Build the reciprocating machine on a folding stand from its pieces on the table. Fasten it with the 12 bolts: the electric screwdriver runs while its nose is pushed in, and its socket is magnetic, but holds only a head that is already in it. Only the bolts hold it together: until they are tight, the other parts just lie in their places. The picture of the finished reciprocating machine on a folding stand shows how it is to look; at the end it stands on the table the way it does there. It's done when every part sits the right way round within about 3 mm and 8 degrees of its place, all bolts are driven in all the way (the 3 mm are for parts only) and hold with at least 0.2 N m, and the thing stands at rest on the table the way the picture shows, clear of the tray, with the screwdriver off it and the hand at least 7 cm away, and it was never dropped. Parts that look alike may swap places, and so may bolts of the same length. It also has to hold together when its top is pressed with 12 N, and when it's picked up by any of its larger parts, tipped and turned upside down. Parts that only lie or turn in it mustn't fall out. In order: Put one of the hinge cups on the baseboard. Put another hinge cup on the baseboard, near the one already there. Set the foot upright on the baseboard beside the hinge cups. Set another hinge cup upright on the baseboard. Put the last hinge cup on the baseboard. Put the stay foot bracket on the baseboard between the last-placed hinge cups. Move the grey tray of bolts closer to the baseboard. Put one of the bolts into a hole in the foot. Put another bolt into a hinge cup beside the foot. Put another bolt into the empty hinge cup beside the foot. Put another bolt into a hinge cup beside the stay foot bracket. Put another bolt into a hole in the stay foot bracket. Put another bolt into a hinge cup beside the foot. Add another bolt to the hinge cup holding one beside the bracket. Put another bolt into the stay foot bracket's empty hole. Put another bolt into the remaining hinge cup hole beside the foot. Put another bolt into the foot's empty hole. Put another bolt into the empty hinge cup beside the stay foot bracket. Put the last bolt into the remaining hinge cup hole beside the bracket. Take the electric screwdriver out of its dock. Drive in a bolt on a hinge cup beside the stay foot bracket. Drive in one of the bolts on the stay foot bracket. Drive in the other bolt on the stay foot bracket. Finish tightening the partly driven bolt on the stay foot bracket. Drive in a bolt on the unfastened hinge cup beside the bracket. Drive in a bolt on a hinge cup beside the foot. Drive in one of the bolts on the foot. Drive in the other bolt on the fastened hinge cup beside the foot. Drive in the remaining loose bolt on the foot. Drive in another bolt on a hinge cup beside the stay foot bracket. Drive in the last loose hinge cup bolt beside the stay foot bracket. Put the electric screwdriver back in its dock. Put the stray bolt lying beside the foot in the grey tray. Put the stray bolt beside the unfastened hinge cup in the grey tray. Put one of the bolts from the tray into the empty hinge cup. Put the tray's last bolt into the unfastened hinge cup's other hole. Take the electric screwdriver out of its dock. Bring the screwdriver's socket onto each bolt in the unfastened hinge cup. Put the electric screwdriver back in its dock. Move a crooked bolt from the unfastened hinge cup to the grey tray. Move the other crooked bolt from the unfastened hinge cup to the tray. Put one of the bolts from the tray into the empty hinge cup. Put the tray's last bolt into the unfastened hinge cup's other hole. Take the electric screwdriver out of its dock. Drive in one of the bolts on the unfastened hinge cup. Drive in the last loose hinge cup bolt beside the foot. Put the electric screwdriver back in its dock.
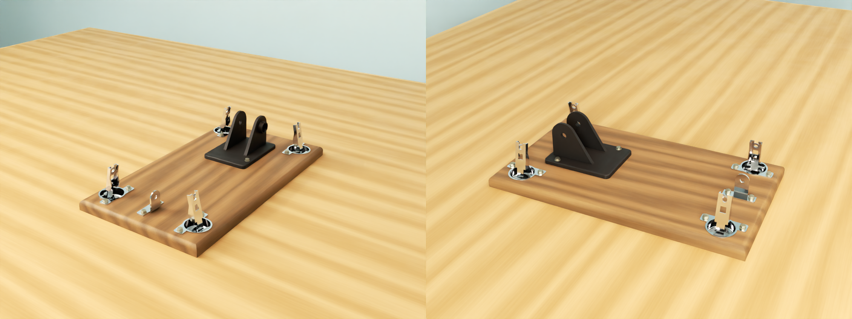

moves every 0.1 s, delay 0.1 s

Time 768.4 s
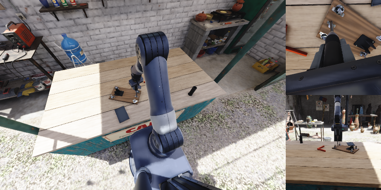C555 R483668387491599513418500443033e507545329

R500503499
R501502500
R501502500
R501501499
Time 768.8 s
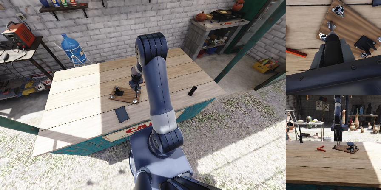C555 R483671387491599513418500443033e507546330

R501500499
R501499500
R502498501
hold
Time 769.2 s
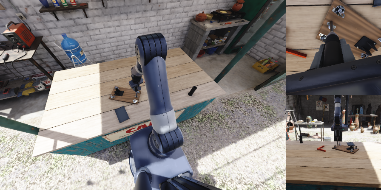C555 R483672387491599513418500443033e506546331

R502498501
R502498501
R502498501
hold
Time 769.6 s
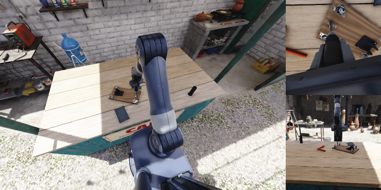C555 R483671388491599513418500443033e507546331

R501498500
R502497501
hold
hold
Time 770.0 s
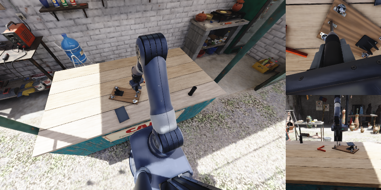C555 R484671388491599513418500443033e507546331

hold
hold
hold
hold
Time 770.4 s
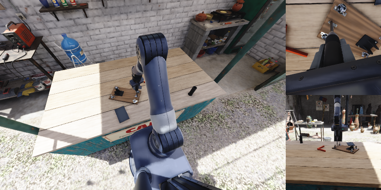C555 R484671388491599513418500443033e507546331

hold
hold
hold
hold
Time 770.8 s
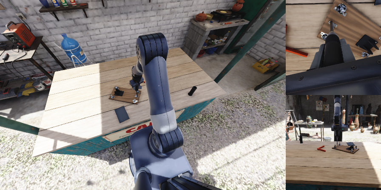C555 R484671388491599513418500443033e507546331

R500498498
R499495498
R500493498
R500492499
